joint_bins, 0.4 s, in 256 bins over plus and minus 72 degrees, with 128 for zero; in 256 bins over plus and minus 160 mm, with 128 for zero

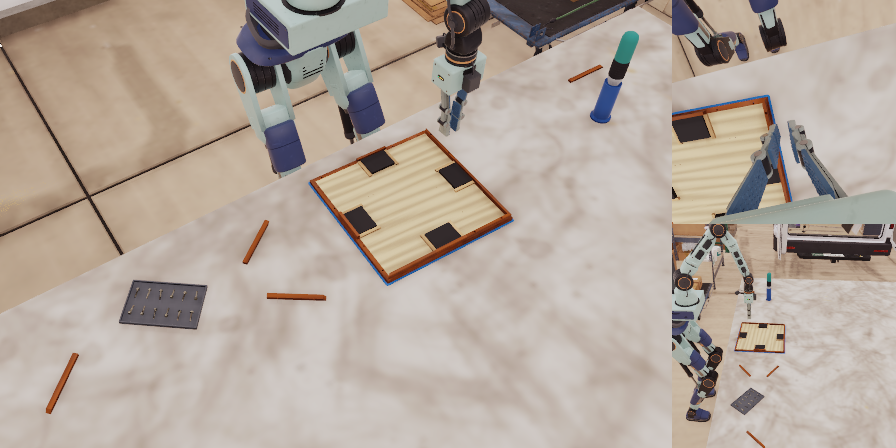R joints -21 34 -5 124 7 22 9, 406 113 60, 0 0 -100, -2 100 0, 17. Torso joints 355. Base. Camera 1209 -714 1099, -53 34 -78, 56 83 -1

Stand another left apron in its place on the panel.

111 129 132 120 121 135 130 35 128 128 128 128
